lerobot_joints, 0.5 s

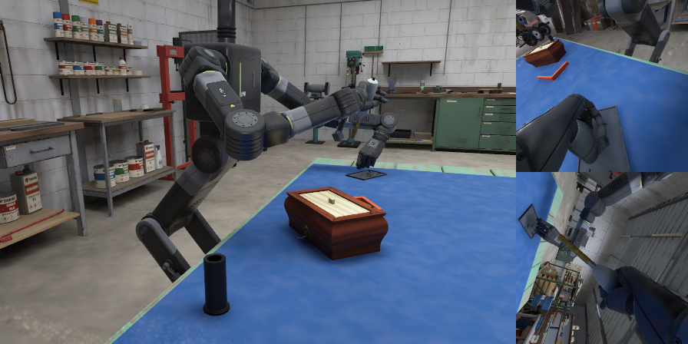R joints 53 38 -55 103 -52 23 44, 519 17 320, 78 61 -13, -56 78 28, 0, tips 18 67 115, 21 79 126, 5 42 122, -12 59 120, -27 79 109. L joints 46 35 -29 49 73 -111 -103, 431 368 25, -24 12 -96, 32 95 4, 0, tips 18 -41 106, 19 -53 107, 6 -45 63, -11 -43 56, -22 -41 51. Torso joints 311. Base. Camera 592 -1250 401, -35 91 -24, 93 36 -1
{"right_j1.pos": 52.6, "right_j2.pos": 37.8, "right_j3.pos": -55.4, "right_j4.pos": 103.2, "right_j5.pos": -51.9, "right_j6.pos": 22.6, "right_j7.pos": 44.4, "right_grip.pos": 0, "right_thumb_x.pos": 18.0, "right_thumb_y.pos": 67.0, "right_thumb_z.pos": 114.9, "right_index_x.pos": 20.7, "right_index_y.pos": 79.0, "right_index_z.pos": 125.8, "right_middle_x.pos": 4.6, "right_middle_y.pos": 42.3, "right_middle_z.pos": 121.5, "right_ring_x.pos": -12.4, "right_ring_y.pos": 59.4, "right_ring_z.pos": 120.1, "right_little_x.pos": -27.3, "right_little_y.pos": 78.6, "right_little_z.pos": 109.4, "left_j1.pos": 46.3, "left_j2.pos": 34.8, "left_j3.pos": -29.0, "left_j4.pos": 49.1, "left_j5.pos": 72.7, "left_j6.pos": -111.3, "left_j7.pos": -103.2, "left_grip.pos": 0, "left_thumb_x.pos": 17.9, "left_thumb_y.pos": -40.8, "left_thumb_z.pos": 105.6, "left_index_x.pos": 19.0, "left_index_y.pos": -53.4, "left_index_z.pos": 107.1, "left_middle_x.pos": 6.4, "left_middle_y.pos": -44.7, "left_middle_z.pos": 62.8, "left_ring_x.pos": -10.6, "left_ring_y.pos": -43.3, "left_ring_z.pos": 55.8, "left_little_x.pos": -22.3, "left_little_y.pos": -41.5, "left_little_z.pos": 50.8, "t1.pos": 311.3, "forward.pos": 0.0, "left.pos": 0.0, "turn_left.pos": 0.0}

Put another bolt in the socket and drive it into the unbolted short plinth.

{"right_j1.pos": 53.1, "right_j2.pos": 38.1, "right_j3.pos": -55.9, "right_j4.pos": 103.3, "right_j5.pos": -52.0, "right_j6.pos": 22.4, "right_j7.pos": 45.2, "right_grip.pos": 0, "right_thumb_x.pos": 20.0, "right_thumb_y.pos": 87.8, "right_thumb_z.pos": 100.1, "right_index_x.pos": 20.7, "right_index_y.pos": 73.9, "right_index_z.pos": 125.8, "right_middle_x.pos": 5.4, "right_middle_y.pos": 33.4, "right_middle_z.pos": 116.6, "right_ring_x.pos": -12.3, "right_ring_y.pos": 59.8, "right_ring_z.pos": 119.9, "right_little_x.pos": -27.0, "right_little_y.pos": 78.5, "right_little_z.pos": 109.4, "left_j1.pos": 41.6, "left_j2.pos": 38.7, "left_j3.pos": -26.1, "left_j4.pos": 57.5, "left_j5.pos": 80.4, "left_j6.pos": -105.7, "left_j7.pos": -87.5, "left_grip.pos": 0, "left_thumb_x.pos": 20.2, "left_thumb_y.pos": -56.9, "left_thumb_z.pos": 94.7, "left_index_x.pos": 23.0, "left_index_y.pos": -37.4, "left_index_z.pos": 95.0, "left_middle_x.pos": 7.0, "left_middle_y.pos": -44.8, "left_middle_z.pos": 63.3, "left_ring_x.pos": -10.8, "left_ring_y.pos": -43.4, "left_ring_z.pos": 55.5, "left_little_x.pos": -21.1, "left_little_y.pos": -41.2, "left_little_z.pos": 51.1, "t1.pos": 310.8, "forward.pos": 0.0, "left.pos": 0.1, "turn_left.pos": 0.0}
